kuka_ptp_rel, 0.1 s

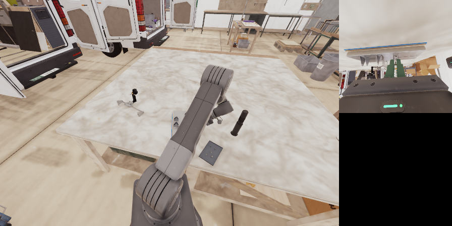R joints 42 66 60 42 89 -137, 508 -273 63, 14 78 -61, -98 18 0, 6. Torso joints 449. Base. Camera -86 -13 736, 73 -10 -68, -13 -99 0

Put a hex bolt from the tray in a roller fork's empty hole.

PTP_REL {A1 -0.08, A2 0.19, A3 0.09, A4 0.05, A5 -0.26, A6 -0.14}
GRIP(6.5)
